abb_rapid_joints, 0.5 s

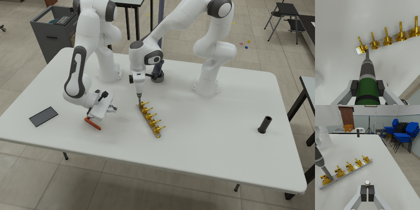R joints 37 22 -34 138 94 85 23, 500 -152 155, 0 97 -26, 100 0 1, 3. L joints 2 4 54 137 -5 40 -12, 338 -50 201, 0 0 -100, 95 32 0, 31. Camera 1295 226 1075, -69 -12 -72, -19 98 2
T_ROB_R: MoveAbsJ [37.3,22.2,-33.7,138.4,94.2,85.2,23.5], vmax, fine, tool0;
T_ROB_R: g_MoveTo 2.6;
T_ROB_L: MoveAbsJ [1.9,3.8,53.9,137.4,-4.8,40.1,-11.7], vmax, fine, tool0;
T_ROB_L: g_MoveTo 31.4;

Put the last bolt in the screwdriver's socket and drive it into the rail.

T_ROB_R: g_MoveTo 0.0;
T_ROB_L: MoveAbsJ [1.6,-0.4,54.3,136.6,0.5,43.1,-15.4], vmax, fine, tool0;
T_ROB_L: g_MoveTo 0.3;
